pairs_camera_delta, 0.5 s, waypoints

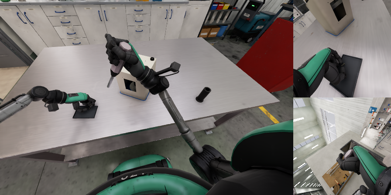R -118 -130 253, -75 9 -66, -26 -95 16, 0, tips 36 65 102, 19 36 70, 6 35 70, -9 30 68, -21 28 67. L -333 66 571, 11 69 72, -69 57 -44, 4, tips 17 -33 106, 18 -60 107, 7 -44 74, -10 -40 66, -21 -39 59. Base. Camera 510, 3 -59 -81

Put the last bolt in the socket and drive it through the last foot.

R: position x=+0 y=+0 z=-1 rotation rx=+0.2 ry=+0.1 rz=-0.1 thumb thumb_x=-2 thumb_y=+7 thumb_z=-4 index index_x=+1 index_y=+6 index_z=-17 middle middle_x=+0 middle_y=+8 middle_z=-14 ring ring_x=-2 ring_y=+10 ring_z=-17 little little_x=-2 little_y=+12 little_z=-20 | L: position x=+0 y=+3 z=+4 grip=-3 thumb thumb_x=+0 thumb_y=-3 thumb_z=-1 index index_x=+0 index_y=+2 index_z=+1 middle middle_x=+0 middle_y=+0 middle_z=+0 ring ring_x=+0 ring_y=+0 ring_z=-1 little little_x=-1 little_y=+0 little_z=+0 | base forward=+0 left=+0 turn_left=+0.0
